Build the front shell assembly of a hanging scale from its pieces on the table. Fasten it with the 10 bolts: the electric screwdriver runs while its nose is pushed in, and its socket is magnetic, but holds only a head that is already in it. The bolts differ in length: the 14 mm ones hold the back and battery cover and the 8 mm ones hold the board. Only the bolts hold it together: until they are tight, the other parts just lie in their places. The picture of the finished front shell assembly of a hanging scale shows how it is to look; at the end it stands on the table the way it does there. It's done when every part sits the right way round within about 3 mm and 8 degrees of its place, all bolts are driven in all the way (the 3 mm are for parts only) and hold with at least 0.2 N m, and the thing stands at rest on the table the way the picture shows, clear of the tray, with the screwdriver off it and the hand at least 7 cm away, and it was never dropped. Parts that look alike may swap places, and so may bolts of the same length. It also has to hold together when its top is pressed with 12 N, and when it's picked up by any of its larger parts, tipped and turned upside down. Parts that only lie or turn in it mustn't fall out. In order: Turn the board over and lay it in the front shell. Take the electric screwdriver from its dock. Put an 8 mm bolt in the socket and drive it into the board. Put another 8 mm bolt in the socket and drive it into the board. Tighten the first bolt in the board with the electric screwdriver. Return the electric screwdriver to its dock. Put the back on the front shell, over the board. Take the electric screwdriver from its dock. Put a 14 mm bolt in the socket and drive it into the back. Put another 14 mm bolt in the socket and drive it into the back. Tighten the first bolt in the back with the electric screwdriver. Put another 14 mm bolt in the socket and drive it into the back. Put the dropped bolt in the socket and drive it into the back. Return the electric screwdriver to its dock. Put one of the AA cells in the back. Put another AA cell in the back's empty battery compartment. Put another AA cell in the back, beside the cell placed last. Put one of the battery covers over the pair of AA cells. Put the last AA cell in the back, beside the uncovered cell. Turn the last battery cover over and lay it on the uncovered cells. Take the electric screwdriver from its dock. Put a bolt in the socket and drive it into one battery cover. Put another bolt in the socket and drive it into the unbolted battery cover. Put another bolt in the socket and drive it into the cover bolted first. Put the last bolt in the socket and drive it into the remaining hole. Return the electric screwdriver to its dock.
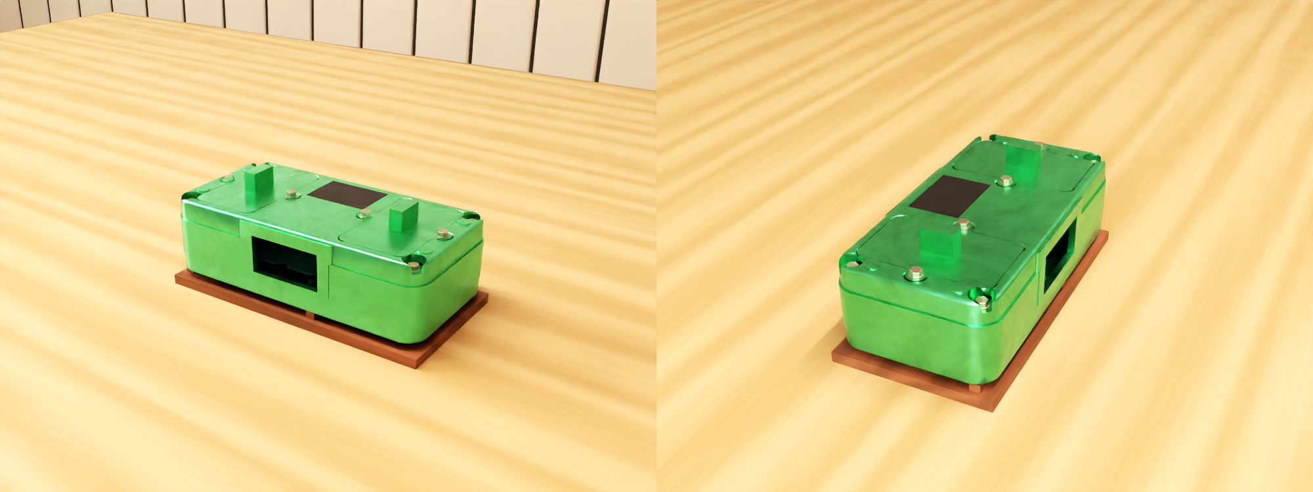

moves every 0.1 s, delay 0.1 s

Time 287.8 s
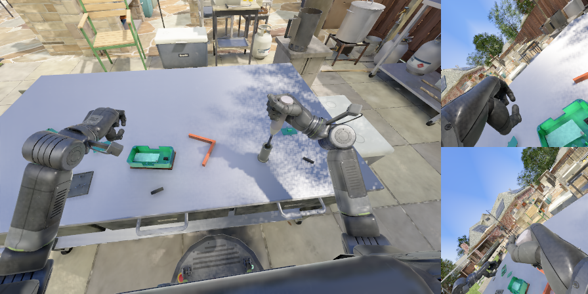C553 R532576341401492488490481598000t537565602i519534573m505532573r491528570l479528567e592622256 L420600345496588547489546412001t518465607i518442608m506457574r490460566l479461559e393614242 E493550

R500505499
R500505499
R500503500
hold
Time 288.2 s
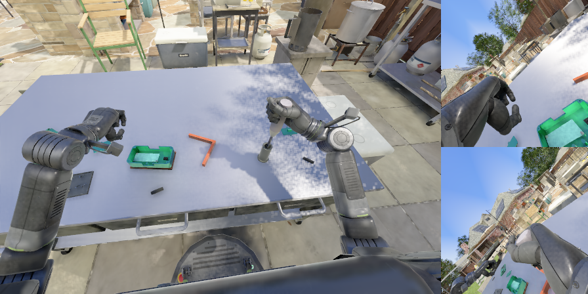C553 R532578341401492488490481598000t537565602i519534573m505532573r491528570l479528567e591622254 L420600345496588547489546412001t518465607i518442608m506457574r490460566l479461559e393614242 E493550

hold
R500499499r499513482
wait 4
R500500500
R499504500m500513484
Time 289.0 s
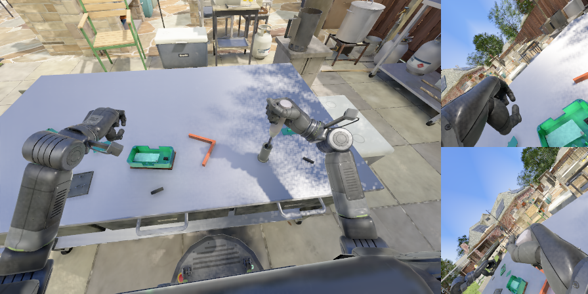C553 R532579341401492488490481598000t537565602i519534573m505532573r492528570l479528567e591623254 L420600345496588547489546412001t518465607i518442608m506457574r490460566l479461559e393614242 E493550

R499511500
R499519500
R500524500t496507496
R499526499
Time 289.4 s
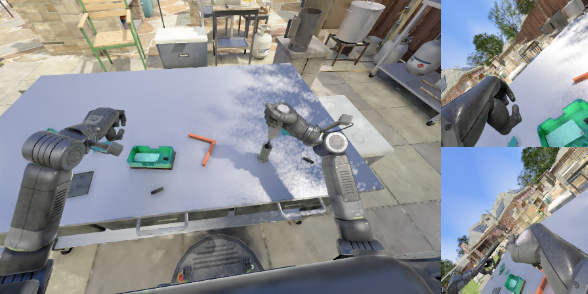C553 R532585342401492488490481598000t537565602i519534573m506533573r492528570l479528567e589624253 L420600345496588547489546412001t518465607i518442608m506457574r490460566l479461559e393614242 E493550

R499523499
R500517499
R500510499
Rt497507496
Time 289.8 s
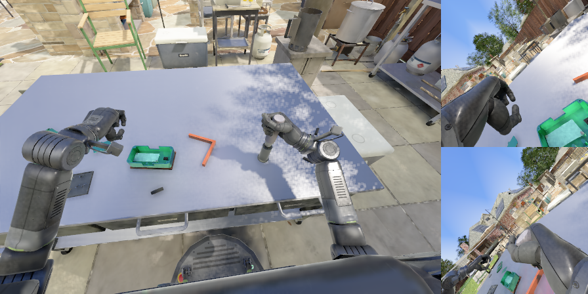C553 R532593341401492488490481598000t536565602i519534573m506533573r492528570l479528567e585626250 L420600345496588547489546412001t518465607i518442608m506457574r490460566l479461559e393614242 E493550

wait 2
Ri503508480
Rm500512483
Rr498512481
R500499500t497507496
R500501500
R501503500
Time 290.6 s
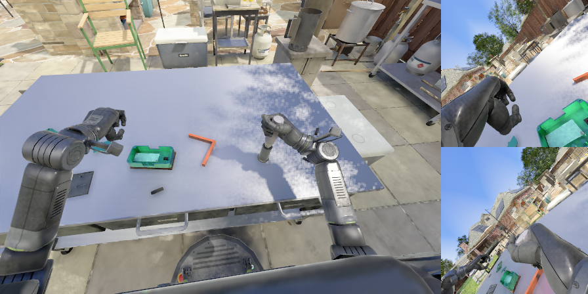C553 R532594341401492488490481598000t537565602i520534573m506532573r491528570l479528567e585626249 L420600345496588547489546412001t518465607i518442608m506457574r490460566l479461559e393614242 E493550

R501503500
R500503500t497507496i502508480
R499504500
R499504500
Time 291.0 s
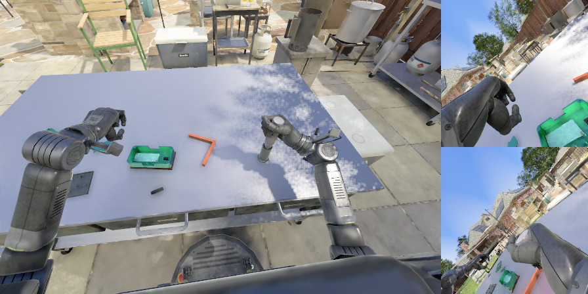C553 R532596342401492488490481598000t537565602i520534573m506532573r491528570l479528567e585626249 L420600345496588547489546412001t518465607i518442608m506457574r490460566l479461559e393614242 E493550

R500503499
R500502499
hold
hold
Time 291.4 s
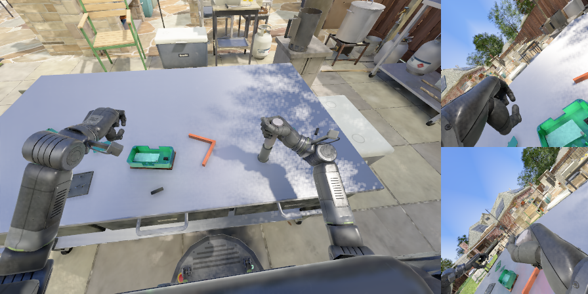C553 R532597342401493488489481598000t537565602i520534573m506532573r491528570l479528567e584627249 L420600345496588547489546412001t518465607i518442608m506457574r490460566l479461559e393614242 E493550

Rr499513481
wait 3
R500500499499500501500t499499501i500503497m500507492r499507491l498509488
Rt500486512i500499515m500506505r499503498l499508489
Rt496466522i502520544m499518532r498508519l499504501
Rt487446521i503556550m499546548r497529544l498514526
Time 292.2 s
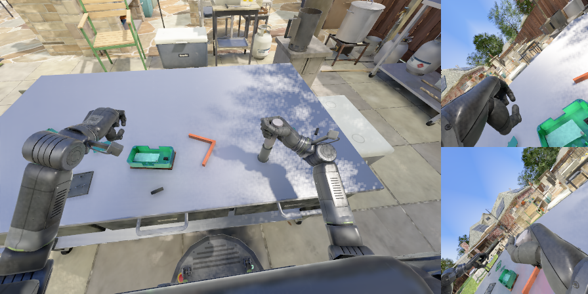C553 R532598342401492487489481598000t537560606i519535577m506534576r491529572l478530569e584627249 L420600345496588547489546412001t518465607i518442608m506457574r490460566l479461559e393614242 E493550

Rt484446510i503564532m498565541r497561548l495546539
Rt486458499i500545506m499547518r498568528l493569527
Rt489476495i498518497l494554507
Ri499509497m500512499l500525495
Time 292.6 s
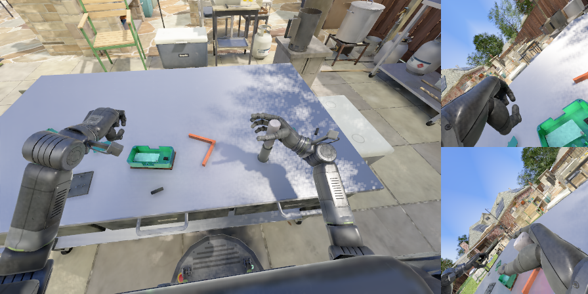C553 R532598342401492487489481598070t524505627i523592628m504588626r488573622l474559607e584627249 L420600345496588547489546412001t518465607i518442608m506457574r490460566l479461559e393614242 E493550

Rt496495499m500509500r500507499l502509495
R499499500l501506497
R500499500
R504499501
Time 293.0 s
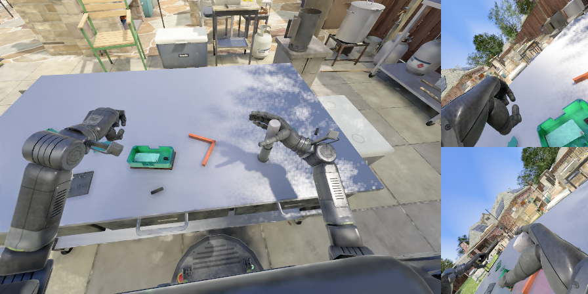C553 R532598342401492488489481598096t515487623i521605624m504606625r487606622l472601604e584627249 L420600345496588547489546412001t518465607i518442608m506457574r490460566l479461559e393614242 E493550

R510499501l500502499
R520500502
R530501503
R537500504
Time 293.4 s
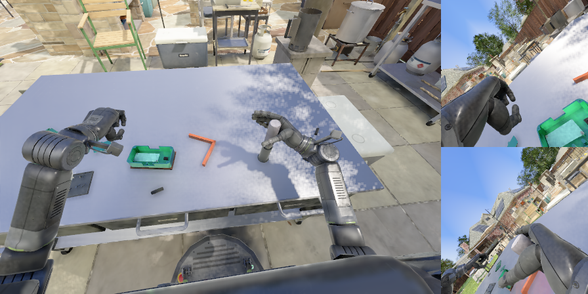C553 R536598342401492488489481598096t515487623i521605624m504606625r487607622l472604602e585626249 L420600345496588547489546412001t518465607i518442608m506457574r490460566l479461559e393614242 E493550

R540497505
R540492504
R538489503
R530489501
